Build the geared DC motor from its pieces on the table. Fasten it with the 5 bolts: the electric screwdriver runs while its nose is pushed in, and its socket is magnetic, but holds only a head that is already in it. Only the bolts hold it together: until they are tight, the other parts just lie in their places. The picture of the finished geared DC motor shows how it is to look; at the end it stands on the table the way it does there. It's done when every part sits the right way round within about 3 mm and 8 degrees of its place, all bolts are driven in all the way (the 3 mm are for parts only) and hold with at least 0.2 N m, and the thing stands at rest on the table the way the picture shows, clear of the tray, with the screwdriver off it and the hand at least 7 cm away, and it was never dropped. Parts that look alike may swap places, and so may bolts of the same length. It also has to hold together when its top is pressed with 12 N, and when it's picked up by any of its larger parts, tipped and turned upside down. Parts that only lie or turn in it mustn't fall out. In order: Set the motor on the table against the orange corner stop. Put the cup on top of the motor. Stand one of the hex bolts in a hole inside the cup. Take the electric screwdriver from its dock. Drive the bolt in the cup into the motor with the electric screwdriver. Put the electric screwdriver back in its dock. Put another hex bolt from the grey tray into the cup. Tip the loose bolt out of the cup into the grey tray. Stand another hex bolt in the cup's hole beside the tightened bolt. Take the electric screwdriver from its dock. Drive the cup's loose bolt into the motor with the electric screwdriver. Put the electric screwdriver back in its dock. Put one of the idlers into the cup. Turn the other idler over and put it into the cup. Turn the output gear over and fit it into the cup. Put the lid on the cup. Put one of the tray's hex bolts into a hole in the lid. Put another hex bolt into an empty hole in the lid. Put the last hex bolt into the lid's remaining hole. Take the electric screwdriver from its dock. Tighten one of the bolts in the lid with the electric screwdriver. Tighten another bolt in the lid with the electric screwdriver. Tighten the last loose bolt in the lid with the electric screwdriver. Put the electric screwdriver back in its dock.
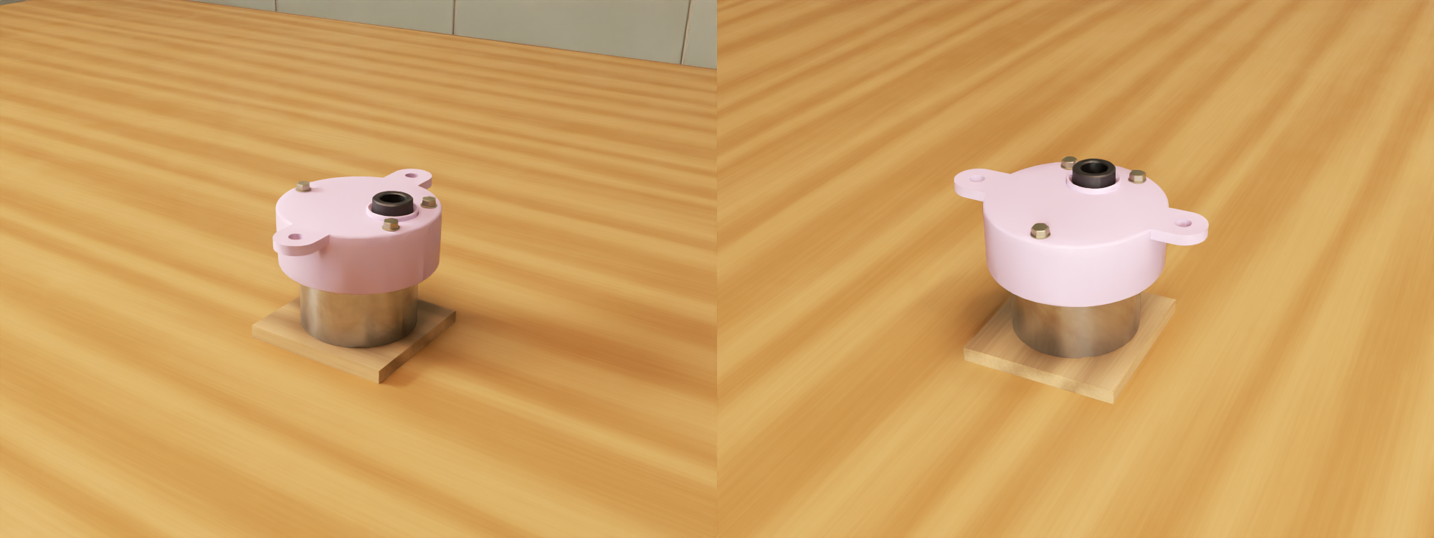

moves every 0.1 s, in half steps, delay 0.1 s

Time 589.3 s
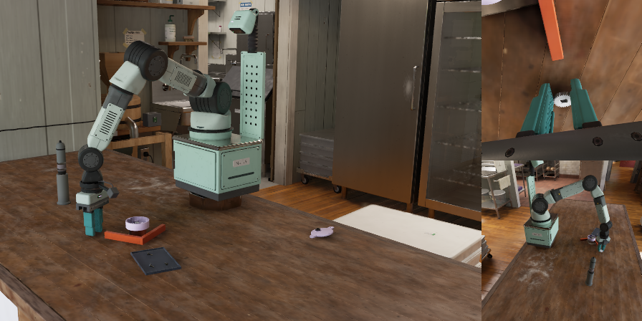C513 R392650635500600500463500407025e431522653

R500500500
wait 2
R500502500
R502506500
R502508500
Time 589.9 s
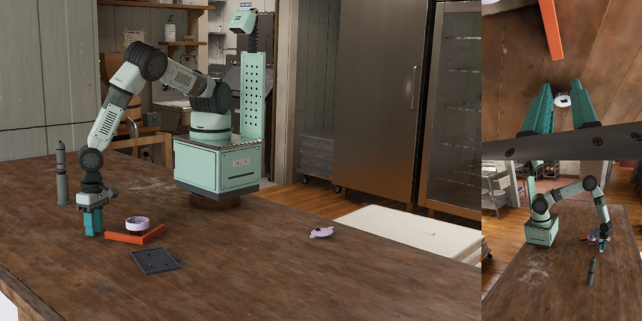C513 R392650635500600500463500407025e431522653

R502508500
R500506500
hold
R500500500
